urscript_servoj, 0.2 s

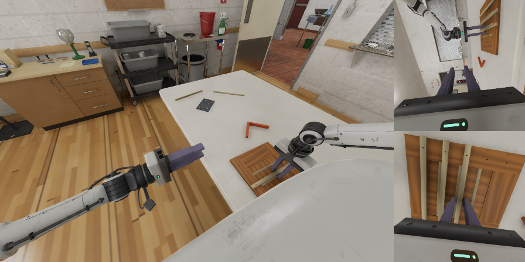R joints 67 106 -106 119 -104 54 107, 218 -497 22, 0 0 -100, 100 -2 0, 27. L joints 61 28 -97 101 19 17 -50, 368 -170 217, 0 -100 -1, -1 1 -100, 30. Torso joints 376. Base. Head -28 46. Camera 141 -38 587, 61 -33 -72, -47 -88 0
servoj([1.1639, 1.8583, -1.8478, 2.0718, -1.8189, 0.9356, 1.8728]) # right
rq_move(202) # right
servoj([1.0602, 0.4848, -1.6906, 1.7669, 0.3344, 0.3022, -0.8776]) # left
rq_move(195) # left
set_torso([0.376])
set_base([0.000, 0.000, 0.0000])
set_head([-0.4885, 0.8026])

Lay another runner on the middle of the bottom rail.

servoj([1.1634, 1.8611, -1.8467, 2.0748, -1.8208, 0.9347, 1.8740]) # right
